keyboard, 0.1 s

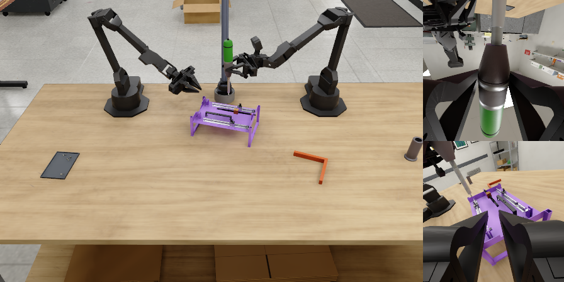R -64 798 1338, 79 29 -54, -61 22 -76, 15. L 55 681 1318, -96 -5 -28, 28 -3 -96, 36. Camera 956, -1 63 78, 100 1 0

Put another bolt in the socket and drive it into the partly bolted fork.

R> a4 f2 i1 x1 L> d14 f5 s6 q1 x10
